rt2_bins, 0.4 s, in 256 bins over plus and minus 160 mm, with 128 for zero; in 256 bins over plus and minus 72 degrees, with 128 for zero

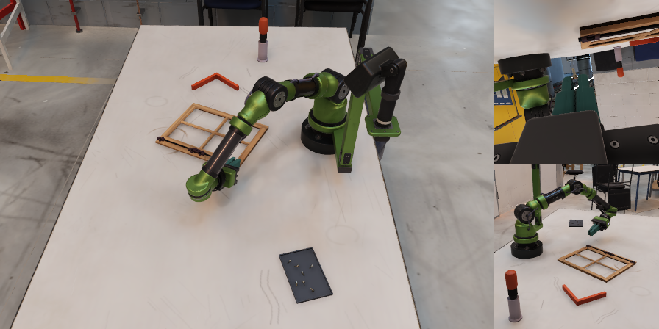R 299 212 75, -37 -85 -38, 92 -40 -1, 6. Camera 219 1229 1043, 3 -72 -69, -100 -4 -1

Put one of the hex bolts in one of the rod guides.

0 157 88 116 116 133 126 255
